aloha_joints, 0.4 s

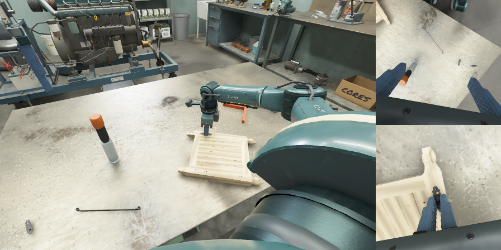R joints 58 64 -73 72 -100 74 -33, 474 -482 45, 1 0 -100, 65 -76 1, 9. L joints 110 11 -75 76 -74 113 -109, 446 19 443, 0 0 -100, 0 100 0, 110. Torso joints 402. Base. Head -40 41. Camera 94 -54 578, 58 -49 -66, -64 -77 0
[1.928, 0.199, -1.301, 1.325, -1.290, 1.972, -1.910, 1.00, 1.007, 1.109, -1.276, 1.251, -1.742, 1.286, -0.578, 0.08, 0.402, 0.000, 0.000, 0.000, -0.699, 0.716]

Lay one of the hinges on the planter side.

[1.928, 0.199, -1.301, 1.324, -1.290, 1.972, -1.910, 1.00, 1.005, 1.107, -1.276, 1.247, -1.741, 1.284, -0.580, 0.22, 0.402, 0.000, 0.000, 0.000, -0.698, 0.716]
